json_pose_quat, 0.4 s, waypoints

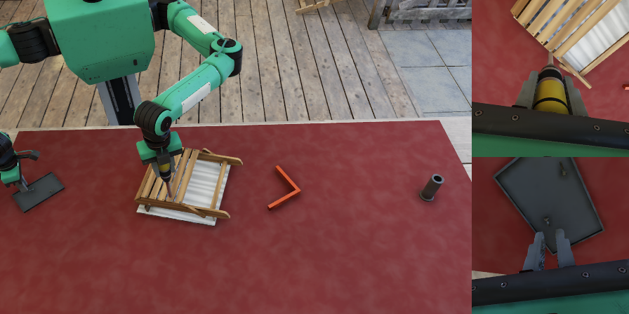R 403 -421 40, -1 0 -100, 100 -4 -1, 16. L 693 11 242, 0 0 -100, 3 100 0, 34. Base. Camera 1401 -94 1136, -58 27 -77, 41 91 1
{"right": {"position": [0.403, -0.421, 0.040], "rotation": [0.002, -0.721, -0.693, 0.003], "gripper": 0.016}, "left": {"position": [0.693, 0.011, 0.242], "rotation": [0.000, 0.014, 1.000, 0.002], "gripper": 0.034}, "base": [0.000, 0.000, 0.000]}

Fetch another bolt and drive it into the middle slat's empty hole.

{"right": {"position": [0.403, -0.420, 0.034], "rotation": [0.003, -0.704, -0.711, 0.003], "gripper": 0.009}, "left": {"position": [0.693, 0.011, 0.243], "gripper": 0.000}}
